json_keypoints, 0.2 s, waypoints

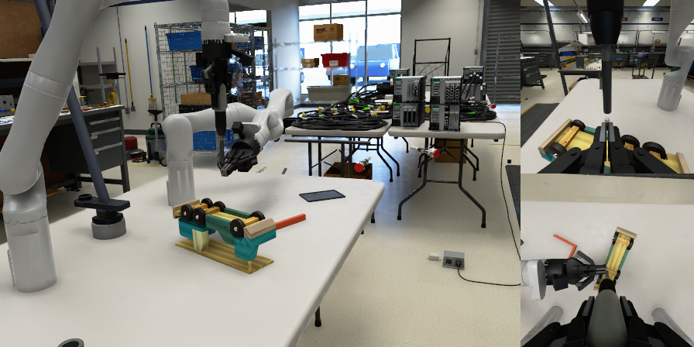R 410 10 414, -1 0 -100, 2 -100 0, 35. L 410 35 223, 0 -97 -26, -100 1 0, 2. Camera 989 -1062 509, -39 89 -24, 92 39 -4
{"right": {"points": [412.2, 9.5, 534.2, 409.9, 37.0, 414.2, 411.1, -17.8, 414.2]}, "left": {"points": [410.1, 150.8, 253.7, 398.7, 34.9, 222.8, 420.3, 34.8, 222.9]}}

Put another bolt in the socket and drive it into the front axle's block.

{"right": {"points": [411.8, 9.3, 534.7, 409.6, 32.2, 414.7, 410.7, -13.3, 414.7]}, "left": {"points": [410.0, 150.0, 252.1, 399.5, 33.9, 222.1, 419.5, 33.8, 222.2]}}
